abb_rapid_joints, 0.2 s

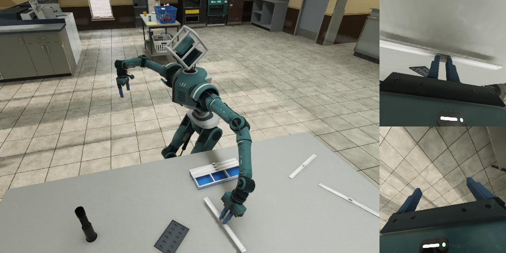R joints 108 72 -91 113 -78 102 -97, 390 -336 261, 1 0 -100, 64 77 0, 110. L joints 69 91 -109 45 -27 50 106, 310 766 48, 50 -2 -87, 4 100 0, 17. Torso joints 350. Base. Camera 760 1209 999, -42 -70 -57, -86 52 0
T_ROB_R: MoveAbsJ [108.0,71.8,-90.9,113.0,-78.4,102.5,-97.5], vmax, fine, tool0;
T_ROB_R: g_MoveTo 110.0;
T_ROB_L: MoveAbsJ [69.4,91.0,-109.5,44.8,-26.6,50.2,105.7], vmax, fine, tool0;
T_ROB_L: g_MoveTo 16.7;
Set_torso [349.7];
Set_base [0.0,0.0,0.0];

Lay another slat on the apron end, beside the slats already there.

T_ROB_L: MoveAbsJ [71.7,92.7,-105.4,46.8,-33.7,54.7,105.5], vmax, fine, tool0;
T_ROB_L: g_MoveTo 0.0;
Set_base [0.2,-0.1,0.0];
